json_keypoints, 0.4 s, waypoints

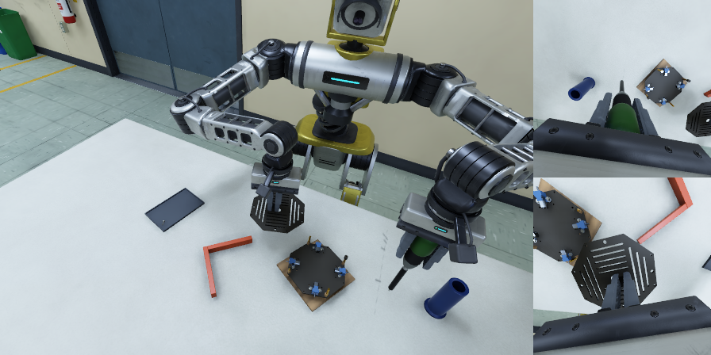R 392 -94 116, 0 0 -100, 20 -98 0, 7. L 501 208 214, 2 0 -100, -17 -99 0, 36. Base. Camera 856 24 658, -70 -21 -68, -32 95 4
{"right": {"points": [392.1, -94.1, 236.4, 389.3, -81.1, 116.3, 394.7, -107.6, 116.4]}, "left": {"points": [498.4, 208.3, 333.7, 495.8, 180.1, 213.7, 505.5, 235.6, 213.7]}, "base": [0.0, 0.0, 0.000]}

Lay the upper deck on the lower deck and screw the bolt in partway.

{"right": {"points": [441.3, -18.5, 239.4, 436.1, -10.3, 119.3, 448.5, -26.3, 119.4]}, "left": {"points": [498.2, 208.5, 334.1, 496.4, 185.0, 214.2, 504.4, 230.9, 214.1]}, "base": [0.0, -0.1, 0.000]}
